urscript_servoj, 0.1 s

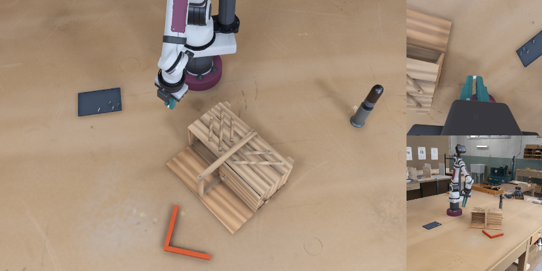R joints 16 9 123 -29 67 14, 246 -109 178, -20 -10 -98, -66 -73 21, 6. Camera 879 -82 1090, -49 5 -87, 13 99 -1
servoj([0.2803, 0.1608, 2.1507, -0.5047, 1.1688, 0.2501])
rq_move(235)

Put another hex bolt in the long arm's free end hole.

servoj([0.0982, 0.0841, 2.2393, -0.4876, 1.0525, 0.5704])
rq_move(239)
